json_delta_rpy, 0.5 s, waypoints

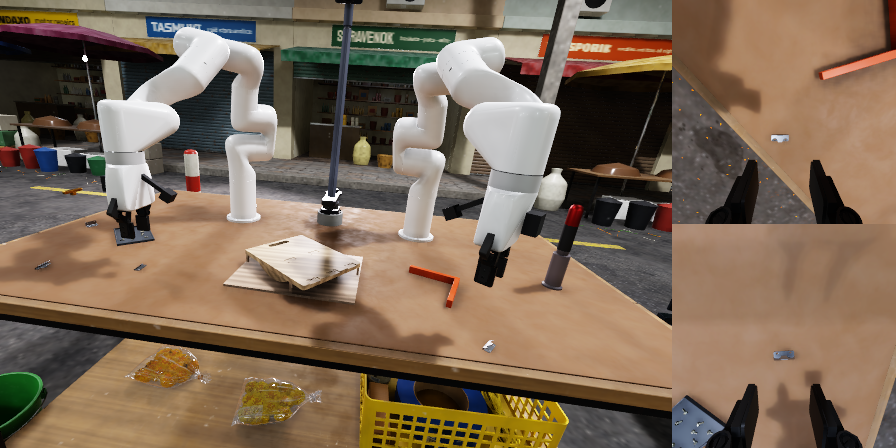R 518 -410 115, 0 0 -100, 100 3 0, 46. L 623 378 153, -1 0 -100, -79 61 1, 46. Camera 1171 141 391, -94 -9 -32, -12 99 7

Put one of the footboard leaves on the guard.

{"right": {"position": {"x": 0.2, "y": 0.3, "z": 0.2}, "rotation": {"roll": 0.0, "pitch": 0.0, "yaw": 0.1}}, "left": {"position": {"x": 21.0, "y": 18.2, "z": -49.0}, "rotation": {"roll": 0.0, "pitch": -0.8, "yaw": 1.6}}}
